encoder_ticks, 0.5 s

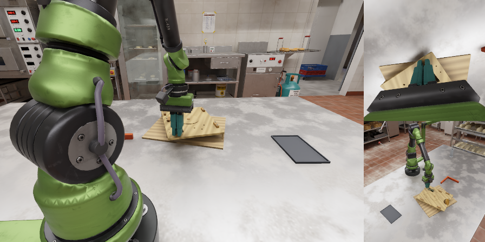R joints 33 21 13 122 -20 48 -12, 310 -120 50, -6 1 -100, 26 97 0, 6. Camera -174 -122 314, 90 -2 -43, -3 -100 -1
2419,2286,2199,3437,1817,2591,1915,6

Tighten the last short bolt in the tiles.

2383,2282,2154,3439,1869,2582,2117,7
